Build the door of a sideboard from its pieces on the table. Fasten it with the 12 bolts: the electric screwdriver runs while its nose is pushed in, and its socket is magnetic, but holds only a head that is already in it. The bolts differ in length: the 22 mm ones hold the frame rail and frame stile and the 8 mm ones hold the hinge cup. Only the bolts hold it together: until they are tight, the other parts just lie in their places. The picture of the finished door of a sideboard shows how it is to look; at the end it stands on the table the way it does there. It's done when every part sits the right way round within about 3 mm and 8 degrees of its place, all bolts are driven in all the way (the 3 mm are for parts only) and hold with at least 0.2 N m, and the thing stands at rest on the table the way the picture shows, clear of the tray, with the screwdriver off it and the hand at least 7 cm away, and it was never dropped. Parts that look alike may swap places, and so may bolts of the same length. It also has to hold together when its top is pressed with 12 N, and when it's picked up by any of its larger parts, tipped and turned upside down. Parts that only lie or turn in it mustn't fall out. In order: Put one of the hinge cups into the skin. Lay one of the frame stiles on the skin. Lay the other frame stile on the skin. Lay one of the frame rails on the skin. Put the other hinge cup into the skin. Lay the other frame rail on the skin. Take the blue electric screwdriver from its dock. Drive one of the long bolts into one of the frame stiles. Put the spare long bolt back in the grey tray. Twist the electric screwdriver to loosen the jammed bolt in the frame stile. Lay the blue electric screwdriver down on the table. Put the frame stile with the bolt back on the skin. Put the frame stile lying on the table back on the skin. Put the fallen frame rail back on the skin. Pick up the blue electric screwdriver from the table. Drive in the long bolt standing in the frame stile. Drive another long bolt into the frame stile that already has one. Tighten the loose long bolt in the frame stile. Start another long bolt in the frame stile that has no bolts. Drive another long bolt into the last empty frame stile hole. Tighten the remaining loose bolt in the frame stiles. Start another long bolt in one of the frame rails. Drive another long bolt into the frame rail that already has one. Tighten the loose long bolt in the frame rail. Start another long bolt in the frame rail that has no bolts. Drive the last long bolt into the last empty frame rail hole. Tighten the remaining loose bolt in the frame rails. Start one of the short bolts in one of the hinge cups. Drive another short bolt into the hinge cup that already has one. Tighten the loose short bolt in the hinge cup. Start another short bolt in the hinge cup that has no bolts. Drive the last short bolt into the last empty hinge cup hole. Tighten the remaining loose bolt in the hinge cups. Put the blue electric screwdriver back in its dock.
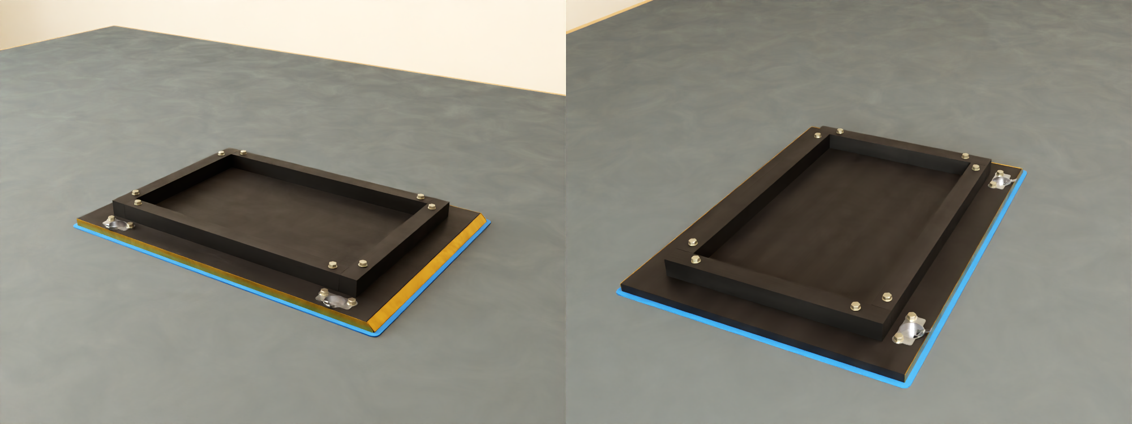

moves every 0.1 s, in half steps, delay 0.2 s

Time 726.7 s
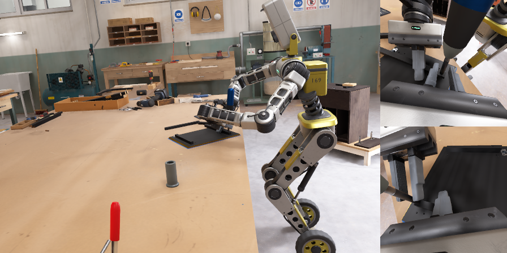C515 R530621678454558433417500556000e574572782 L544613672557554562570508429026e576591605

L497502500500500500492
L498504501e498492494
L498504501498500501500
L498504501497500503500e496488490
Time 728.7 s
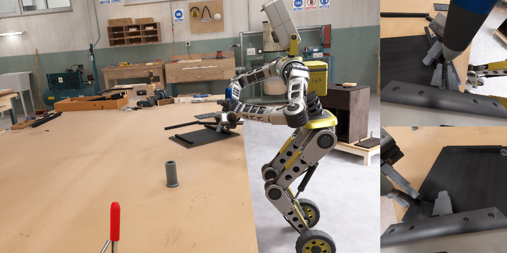C515 R529621678454558433417499556000e574572782 L543613673484557580599508514010e603579579

L491496502502454499500e529542512
L490496504501450502500e551598538
L487496501501442502500e560628567
L487496498503448500500
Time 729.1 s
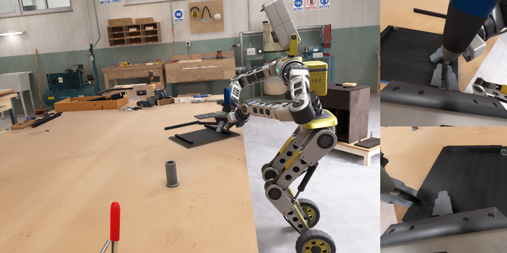C515 R529621678454558433417500556000e574572782 L542612674456557569587508549010e608578577

L487496498503472500500
L489496499
L492496499500496503500
hold
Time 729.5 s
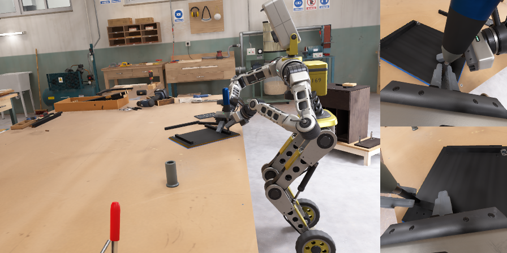C515 R529621678454558433417500556000e574572782 L542612673437557553568507573010e617597588

hold
hold
hold
hold
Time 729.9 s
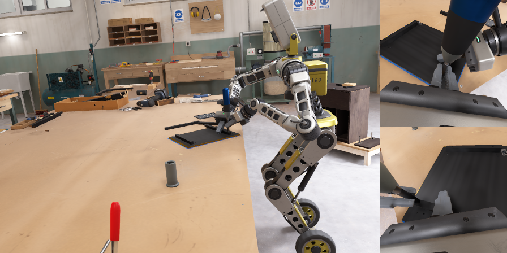C515 R529621678454558433417500556000e574572782 L542612673436557551566507575010e618598589

hold
hold
hold
hold
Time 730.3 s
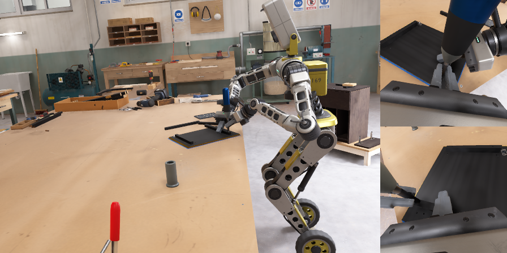C515 R529621678454558433417500556000e574572782 L542612673436557551566507575010e618598588

L490500498500500503516
hold
L496506498
hold
